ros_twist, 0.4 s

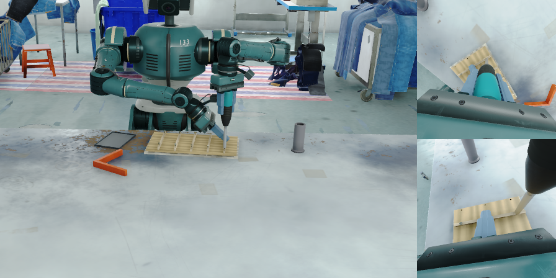R 459 212 40, 8 73 -68, 99 -10 0, 0. L 521 205 165, 1 0 -100, 63 -78 1, 38. Base. Camera 2244 73 705, -94 4 -35, 3 100 3

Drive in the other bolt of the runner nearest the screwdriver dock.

right_twist: {linear: {x: 0.000, y: 0.000, z: 0.000}, angular: {x: 0.00, y: 0.00, z: 0.00}}
right_gripper: {position: 0.000}
left_twist: {linear: {x: 0.001, y: 0.000, z: -0.003}, angular: {x: 0.00, y: 0.00, z: 0.00}}
left_gripper: {position: 0.028}
cmd_vel: {linear: {x: 0.000, y: 0.000}, angular: {z: 0.000}}
